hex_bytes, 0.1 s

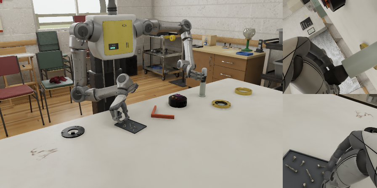R -105 564 1100, 29 91 -28, -69 0 -73, 0, tips 18 39 123, 19 63 124, 7 47 80, -11 44 71. L 415 445 1521, 82 12 -56, 56 1 83, 27, tips 15 -28 134, 25 -72 135, 6 -72 135, -11 -71 131. Base. Camera 583, -1 35 94, 100 2 0

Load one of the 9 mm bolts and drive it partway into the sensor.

7F980382A7FA7FD80BFEF800800800800800800800800800800800800800800800800800800E0F800800800800800800800800800800800800800800800
